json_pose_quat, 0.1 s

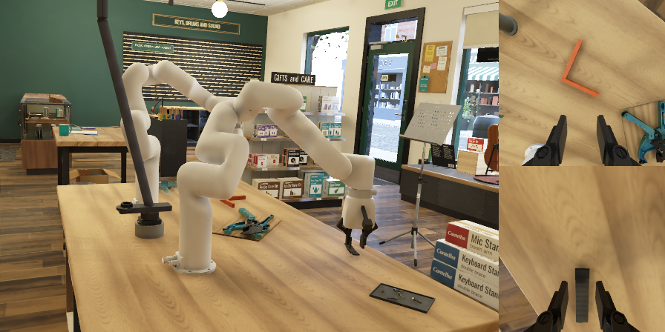R 596 -386 814, 0 -1 -100, -94 34 0, 38. L 432 330 961, 0 0 -100, 50 -87 0, 41. Camera -349 -1552 1293, 42 89 -17, 91 -41 6
{"right": {"position": [0.596, -0.386, 0.814], "rotation": [0.003, 0.573, -0.819, 0.005], "gripper": 0.038}, "left": {"position": [0.432, 0.330, 0.961], "rotation": [0.001, 0.966, 0.258, -0.002], "gripper": 0.041}}

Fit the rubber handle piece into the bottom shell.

{"right": {"position": [0.595, -0.386, 0.806], "gripper": 0.034}}
